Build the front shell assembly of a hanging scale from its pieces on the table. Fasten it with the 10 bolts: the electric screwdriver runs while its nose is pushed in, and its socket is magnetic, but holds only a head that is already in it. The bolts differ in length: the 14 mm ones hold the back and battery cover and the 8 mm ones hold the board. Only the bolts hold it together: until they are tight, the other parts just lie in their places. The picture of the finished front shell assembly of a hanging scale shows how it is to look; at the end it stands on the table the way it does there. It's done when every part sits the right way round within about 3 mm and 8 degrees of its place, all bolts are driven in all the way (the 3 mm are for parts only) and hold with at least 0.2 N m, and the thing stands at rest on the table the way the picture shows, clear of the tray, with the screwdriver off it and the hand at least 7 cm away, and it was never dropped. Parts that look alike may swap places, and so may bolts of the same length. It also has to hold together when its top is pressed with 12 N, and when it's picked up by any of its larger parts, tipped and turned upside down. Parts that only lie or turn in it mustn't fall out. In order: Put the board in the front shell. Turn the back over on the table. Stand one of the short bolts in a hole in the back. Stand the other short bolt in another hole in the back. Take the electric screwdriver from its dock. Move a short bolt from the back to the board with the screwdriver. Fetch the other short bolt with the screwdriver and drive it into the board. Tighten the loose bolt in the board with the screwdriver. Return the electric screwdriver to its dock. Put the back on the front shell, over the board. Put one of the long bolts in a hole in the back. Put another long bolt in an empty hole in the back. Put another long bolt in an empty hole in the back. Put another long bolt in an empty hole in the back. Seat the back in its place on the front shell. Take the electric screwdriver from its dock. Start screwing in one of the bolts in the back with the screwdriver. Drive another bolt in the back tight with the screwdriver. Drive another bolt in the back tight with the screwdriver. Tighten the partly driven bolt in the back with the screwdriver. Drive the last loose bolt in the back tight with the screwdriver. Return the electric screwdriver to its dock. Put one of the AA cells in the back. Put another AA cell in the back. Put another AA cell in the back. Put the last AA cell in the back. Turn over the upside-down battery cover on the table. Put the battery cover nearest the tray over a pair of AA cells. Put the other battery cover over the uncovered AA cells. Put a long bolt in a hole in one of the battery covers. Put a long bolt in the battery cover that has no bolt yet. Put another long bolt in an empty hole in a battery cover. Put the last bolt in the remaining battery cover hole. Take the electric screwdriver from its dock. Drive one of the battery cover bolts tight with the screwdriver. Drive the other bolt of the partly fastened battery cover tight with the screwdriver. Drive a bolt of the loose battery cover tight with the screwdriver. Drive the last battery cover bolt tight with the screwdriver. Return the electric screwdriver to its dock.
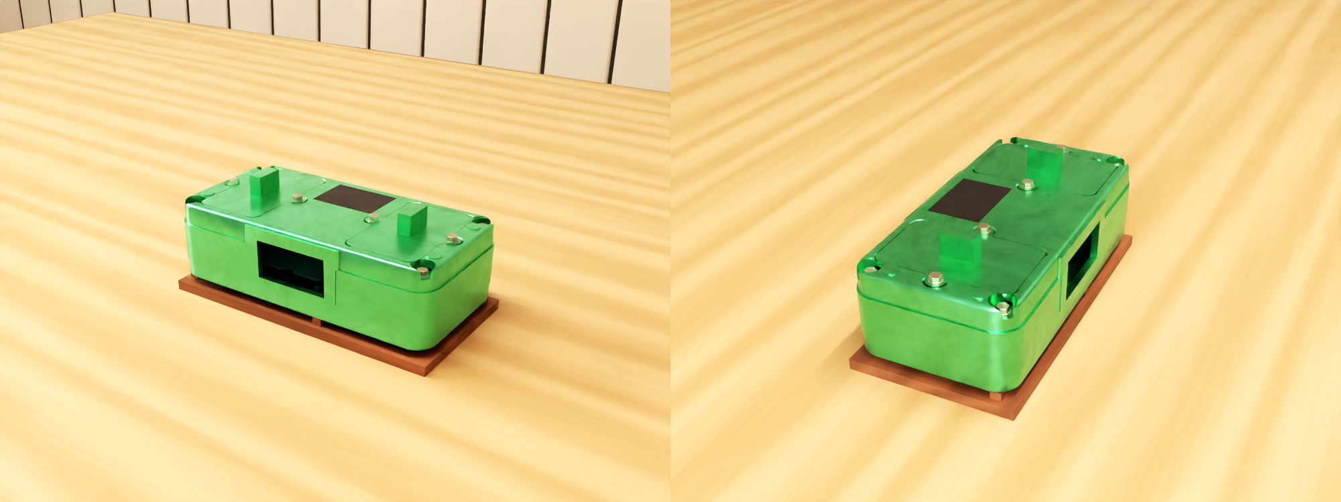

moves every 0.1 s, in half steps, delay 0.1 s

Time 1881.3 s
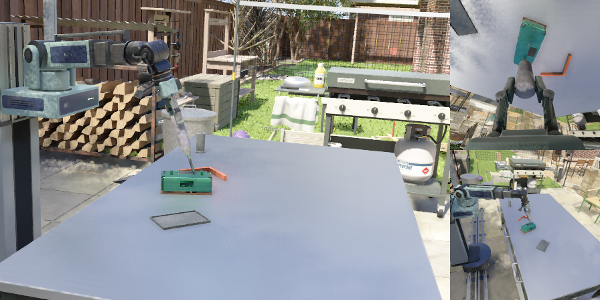C513 R464581687535593504459512590037e425530700

R504494501501500503500
R513488502499500509500
R521484502498500513500
R527480503498500518500
R532478502499500519500
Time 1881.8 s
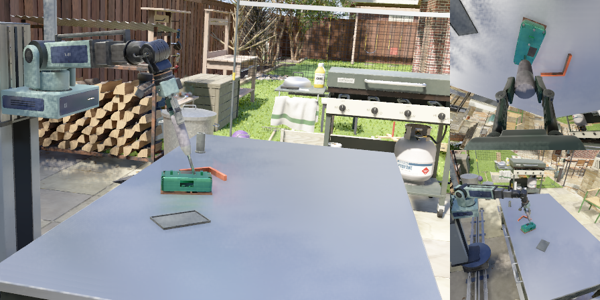C513 R465580688533594503458511590037e427529700

R541476504499500523500
R538478504498500521500
R527484503498500513500
hold
hold
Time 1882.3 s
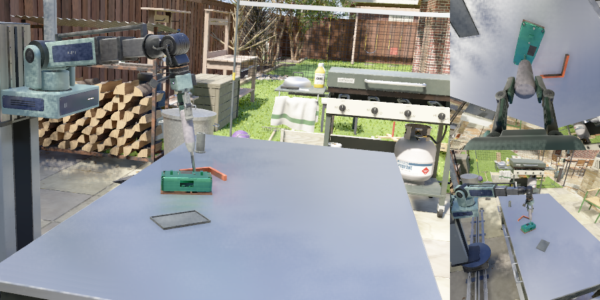C513 R472576688518598502457506590037e442523700

hold
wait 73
R500492500
R500484500
R497480501501500503500
R496478499498500506500
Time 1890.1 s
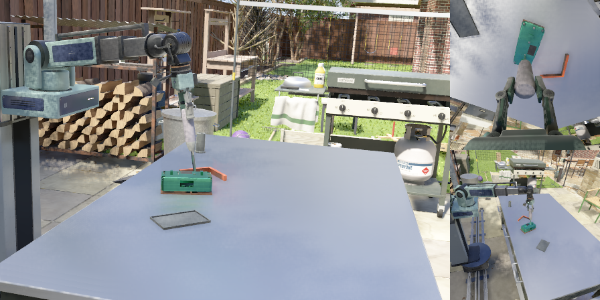C513 R472575688518598502457506590037e442523700

R492480502498500513500
R491482503498500518500
R488486504498500518500
R489488502498500518500
R490492500498500513500
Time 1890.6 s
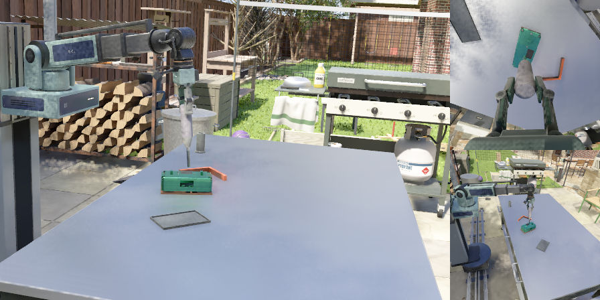C513 R471572689509600501457503590037e446519701

R494498501498500511500
R497504501
R497510501
R499508502
R500506500
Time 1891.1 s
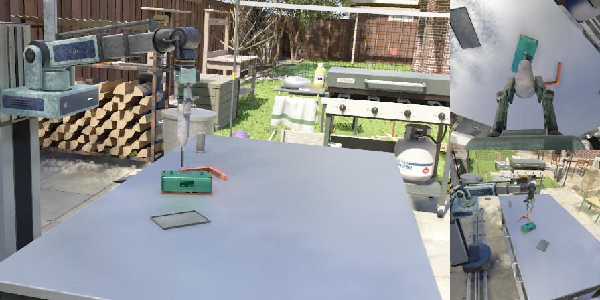C513 R470572689502600499456501590037e449519702

R500502500
hold
hold
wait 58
R496498499
R491500499
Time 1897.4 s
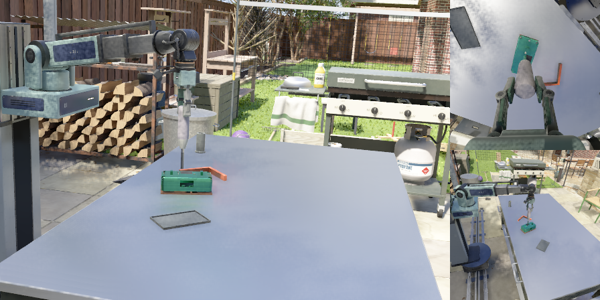C513 R470573689502600499456501590037e448520702

R487500498
R484502499
R487500498
R491500499
R496498499
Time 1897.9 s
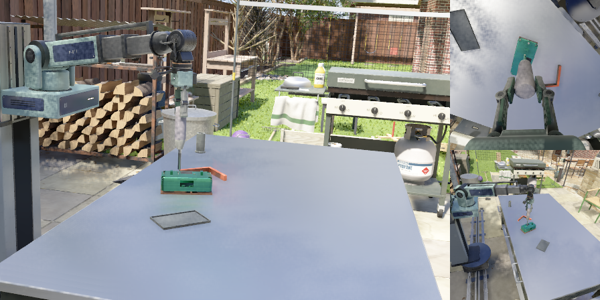C513 R467574688502600499456501590037e446521701

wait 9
R498498499
R498500499
R498504499
R498508499
R500510500
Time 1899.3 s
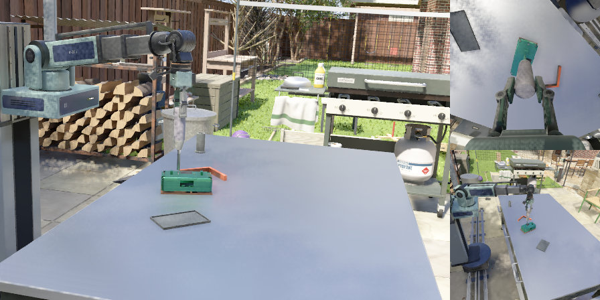C513 R467575688502600499456501590037e446521701

R500512500
R500510500
R500510500
hold
hold
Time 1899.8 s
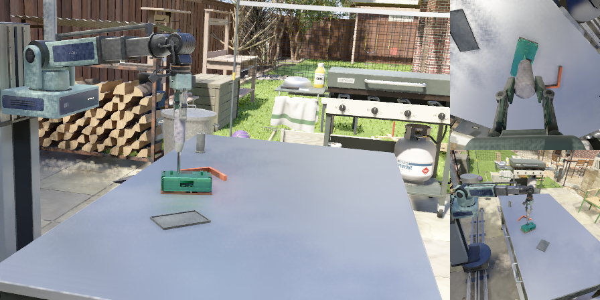C513 R467577688503600499456502590037e445523701

hold
hold
R499500502
R499496502
R500496500
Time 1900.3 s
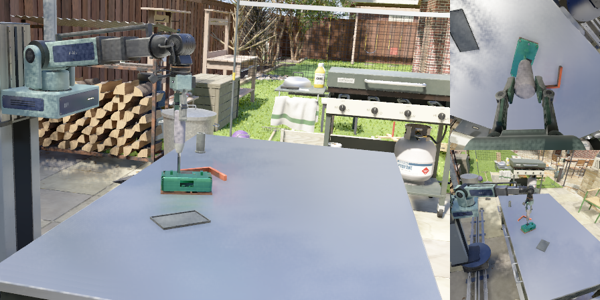C513 R467577688502600499456502590037e445523701

hold
R501498498
hold
hold
hold
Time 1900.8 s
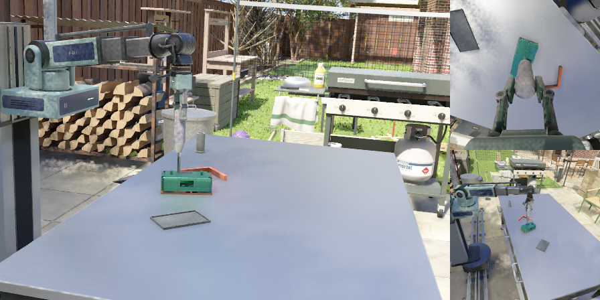C513 R467577688502600499456502590037e446523701

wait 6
R500502500
R500508500
R500510500
R500512500
hold
hold
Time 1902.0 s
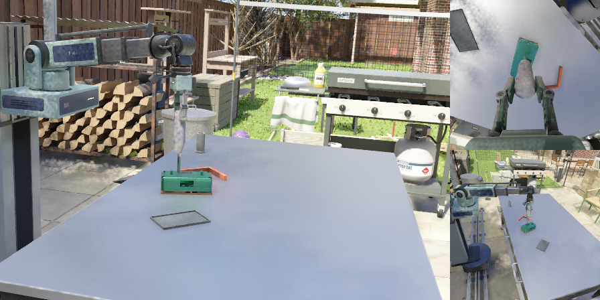C513 R467578688502600499456501590037e446524701

hold
hold
hold
hold
hold
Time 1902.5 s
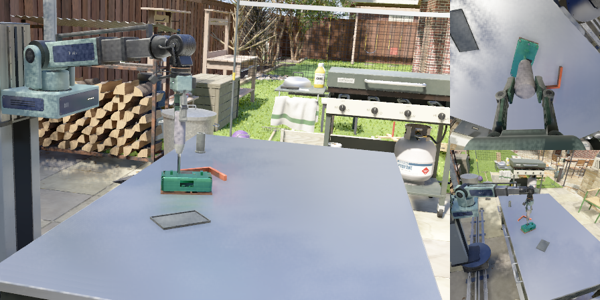C513 R467578688502600499456502590037e446524701

hold
hold
hold
R500500500
R500496500
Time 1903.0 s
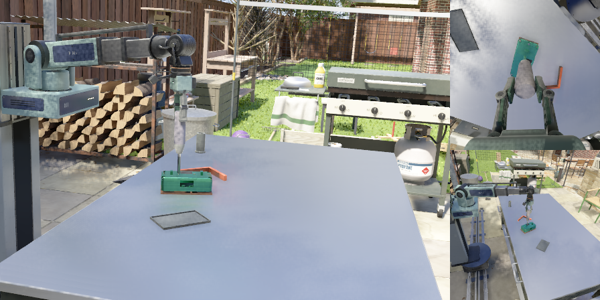C513 R467578688502600499456502590037e446524701

R500494500
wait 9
R500502500
R500508500
R500512500
R500514500
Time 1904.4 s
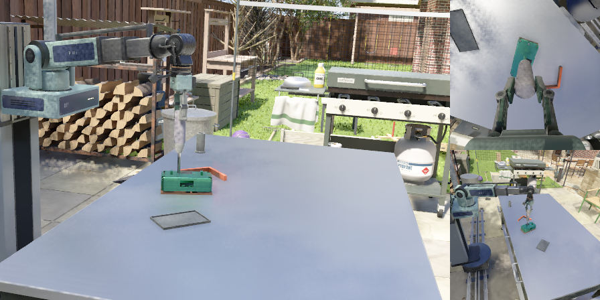C513 R467577688502600499456502590037e446523701

hold
hold
hold
R500508500
hold
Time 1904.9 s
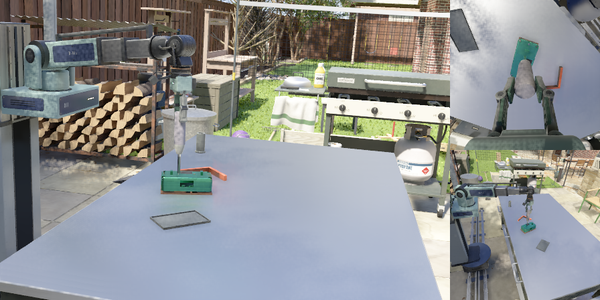C513 R467578688502600499456502590037e446524701

hold
R500510500
hold
hold
hold
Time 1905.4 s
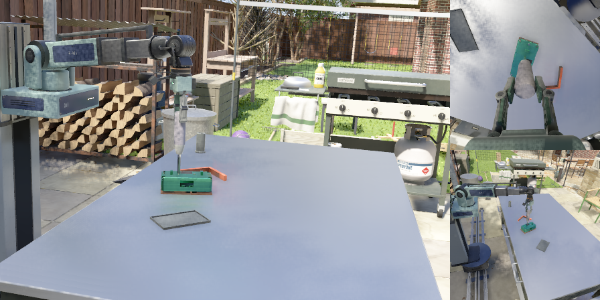C513 R467578688502600499456502590037e446524701

hold
hold
hold
hold
R500510500
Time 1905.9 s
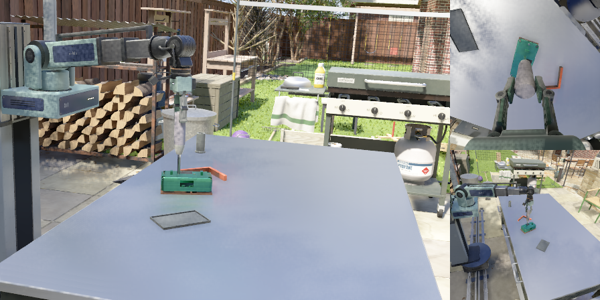C513 R467579688502600499456502590037e446525701

hold
hold
hold
hold
hold
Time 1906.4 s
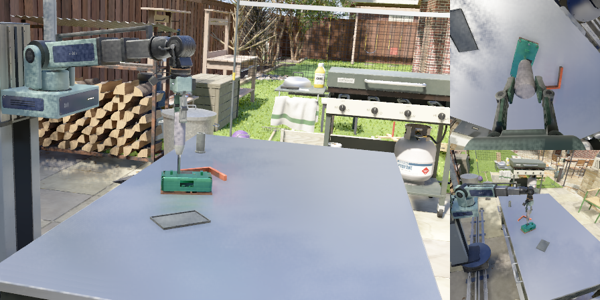C513 R467579688502600499456502590037e446525701

hold
hold
R500510500
hold
hold
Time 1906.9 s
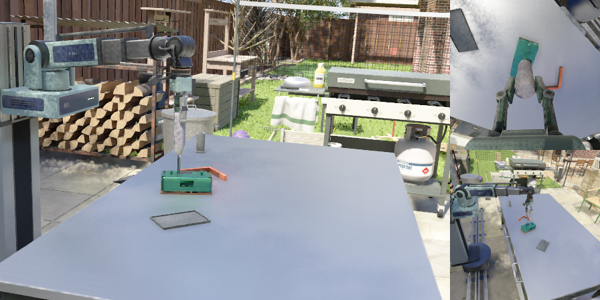C513 R467579688502600499456502590037e446525701

hold
hold
hold
hold
hold
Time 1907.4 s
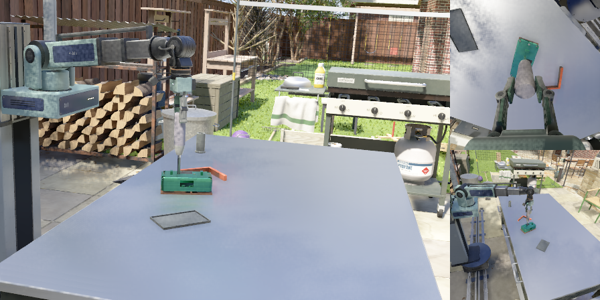C513 R467579688502600499456502590037e446525701

R500510500
hold
hold
hold
R500510500502504501500
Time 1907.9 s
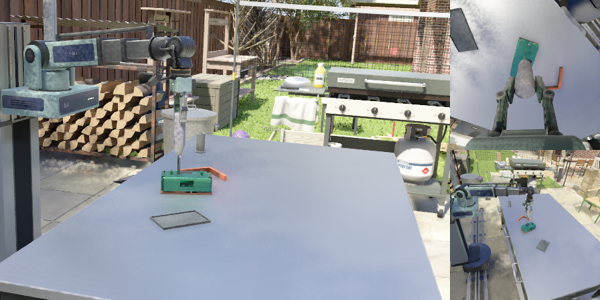C513 R467579688502600499456502590037e446525701

hold
hold
hold
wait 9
R500504500
R499500502
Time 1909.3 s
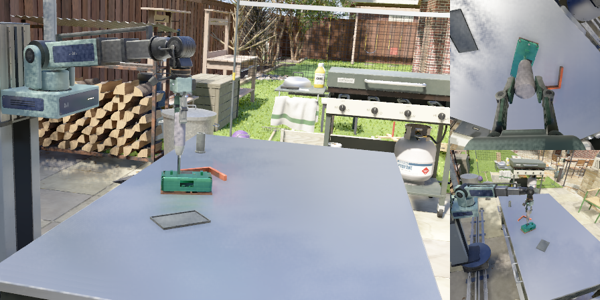C513 R467579688502600499457502590037e446525701

R490498500502500497500
R479498498502500489500
R463500497503500481500
R452504496503500473500
R445508496504500469500
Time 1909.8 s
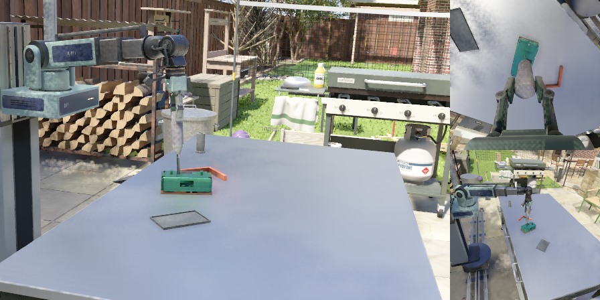C513 R463578687510600500457504590037e440525701

R443512495505500467500
R447512493504500469500
R453512495505500472500
R463510497502500479500
R475506498502500487500
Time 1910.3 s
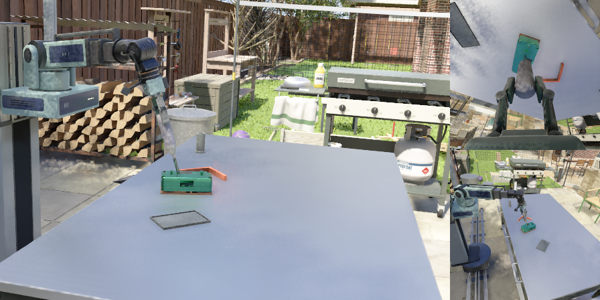C513 R452580686533594503459511591037e417528700

R488500499
R498494499502500501500
R509488501500500507500
R517484504499500512500
R524480504499500516500
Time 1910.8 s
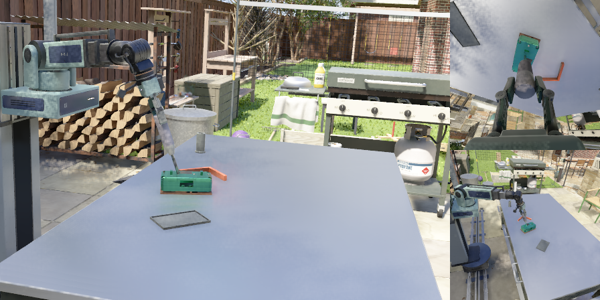C513 R451580686534594504459511591037e413530700

R529480503498500518500
R537480503498500521500
R540478505497500522500
R533482505498500518500
hold
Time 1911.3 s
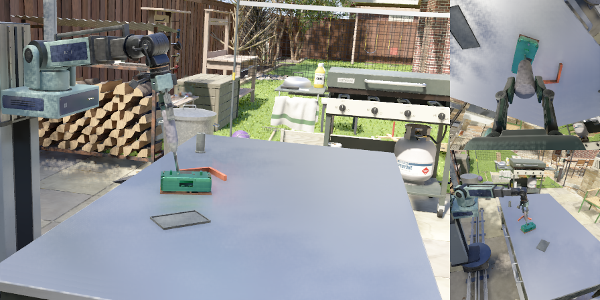C513 R458577687520598502458507590037e426525700

hold
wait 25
R500496500
R500490500
R500482500500498500500
R500478500499494502500
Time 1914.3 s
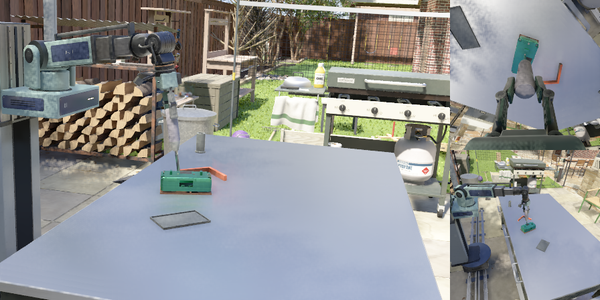C513 R459576687517598502458506590037e430523701

R497478501501490503500
R496480502498482506500
R493480503499472509500
R492476504498462511500
R492474504497454512500
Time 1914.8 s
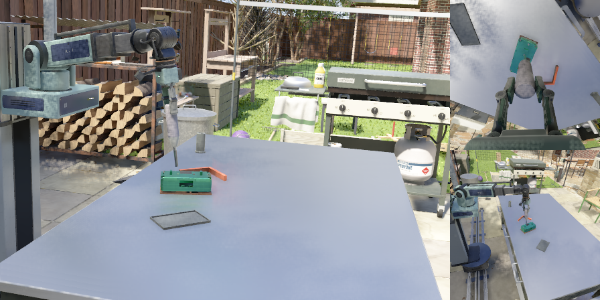C513 R459572687514599502449505586037e432520700

R492476504497452512500
R492480504495454511500
R492490504496460509500
R493498503494470508500
R496510502497480505500
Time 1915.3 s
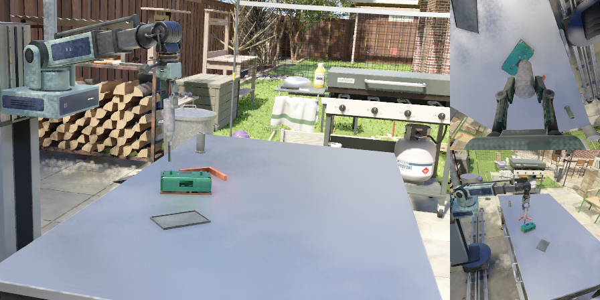C513 R457568688505600502424502565037e435516701

R497518501498488503500
R497522501499492502500
R497520501
R499514502
R500510500
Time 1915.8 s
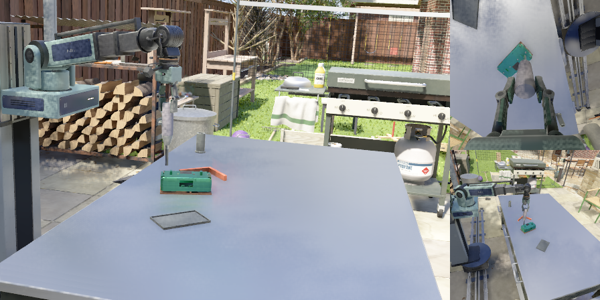C513 R456572688502600500418501557037e436519702

hold
hold
hold
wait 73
R497498498
R493500496
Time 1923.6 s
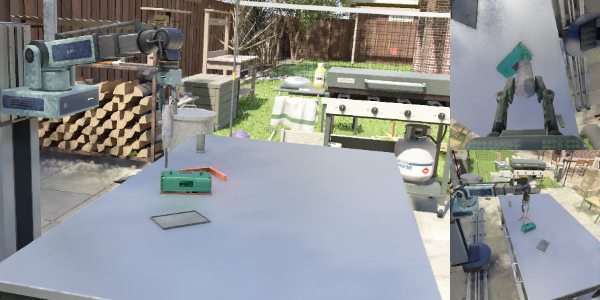C513 R456573688502600500418501557037e436520702

R490502493
R488502492
R492502494
R493500496
hold
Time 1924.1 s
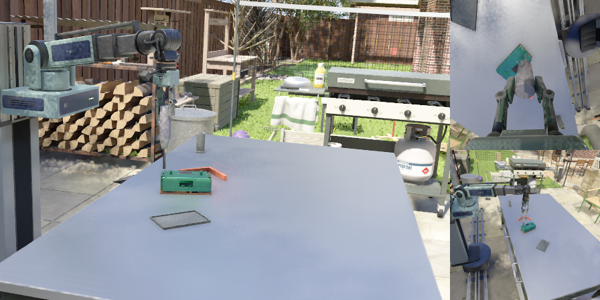C513 R455574687502600500418501557037e434521701

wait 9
R500498500
R500500500
R500506500
R500510500
R500512500
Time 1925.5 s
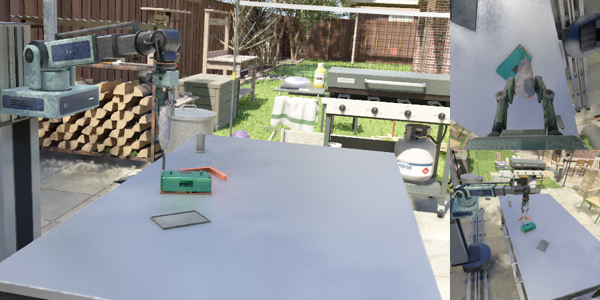C513 R454575687502600500418501557037e434521701

R499510502
R499510502
R500508500
hold
hold
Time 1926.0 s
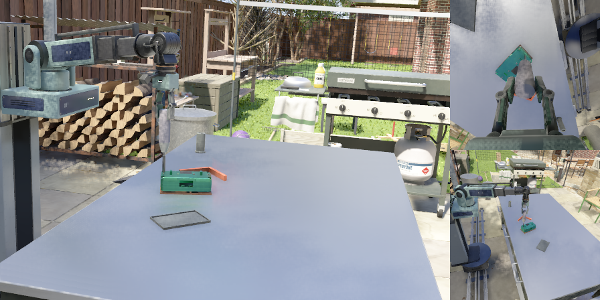C513 R454577687502600500418502557037e434523701

R500504500
hold
R500500500
R500496500
hold
R501498498
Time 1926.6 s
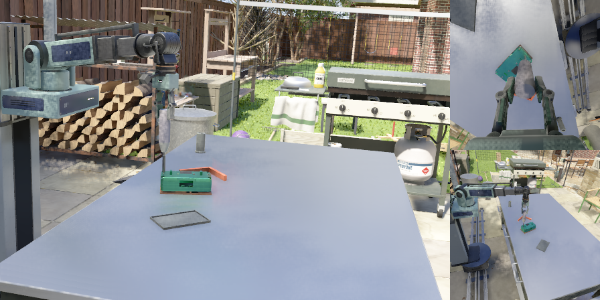C513 R454577687502600500418502557037e434523701

hold
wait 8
R500500500
R500504500
R500508500
R500510500
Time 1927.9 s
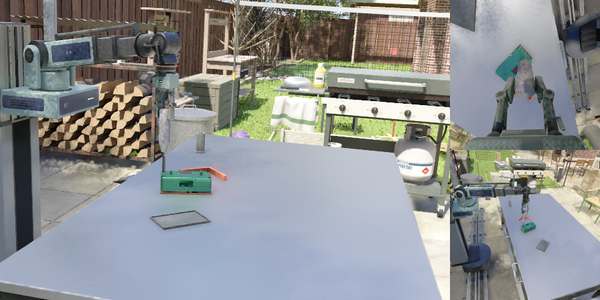C513 R454577687502600500418501557037e434523700

R500510500
hold
hold
hold
hold
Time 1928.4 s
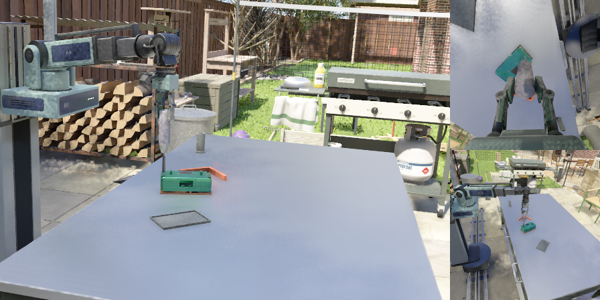C513 R454578687502600500418501557037e434524701

hold
hold
hold
hold
hold
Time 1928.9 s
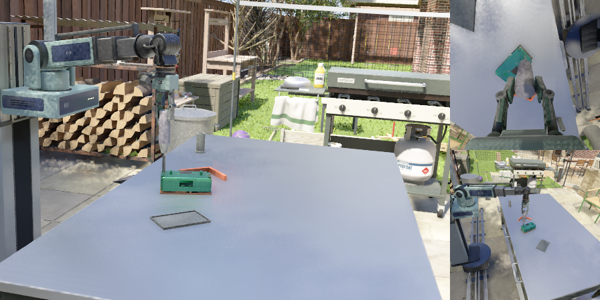C513 R454578687502600500418501557037e434524701

hold
R500500500
R500494500
hold
hold
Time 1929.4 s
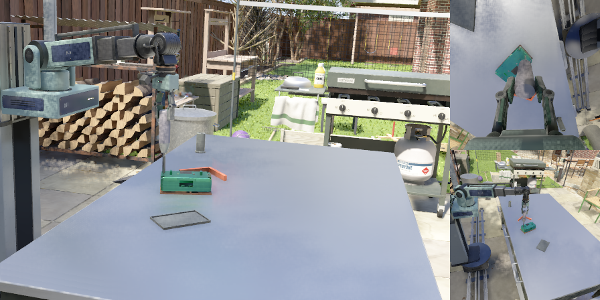C513 R454577687502600500418501557037e434524701

hold
hold
hold
R500498500
hold
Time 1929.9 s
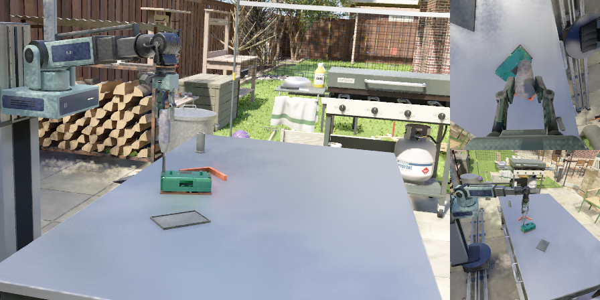C513 R454577687502600500418501557037e434523701

hold
hold
hold
R500500500
R500504500
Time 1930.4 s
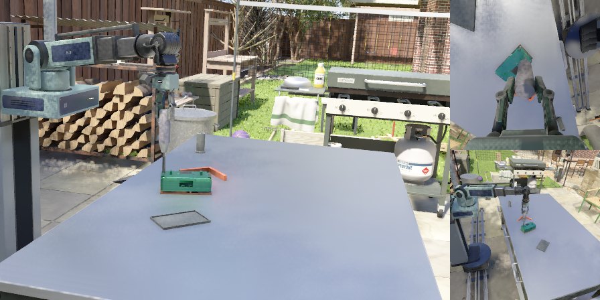C513 R454577687502600500418501557037e434523700

R500510500
R500514500
R500514500
hold
hold
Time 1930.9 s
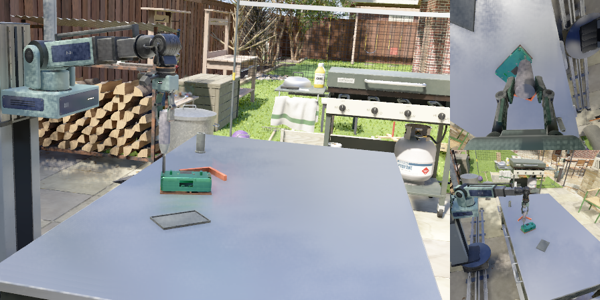C513 R454578687502600500418501557037e434524701

hold
R500508500
hold
R500510500
hold
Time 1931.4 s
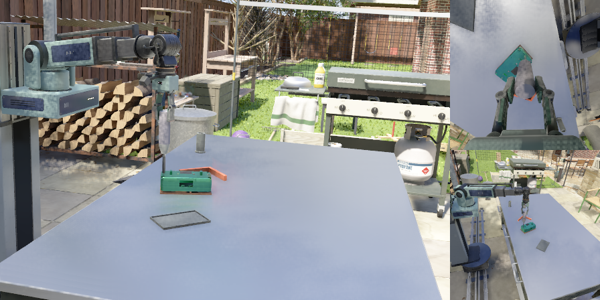C513 R454578687502600500418501557037e434525701

hold
R500510500
hold
hold
R500510500
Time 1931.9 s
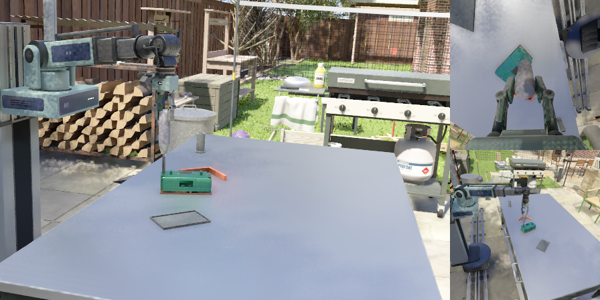C513 R454578687502600500418502557037e434525701

hold
hold
R500510500
hold
R500510500
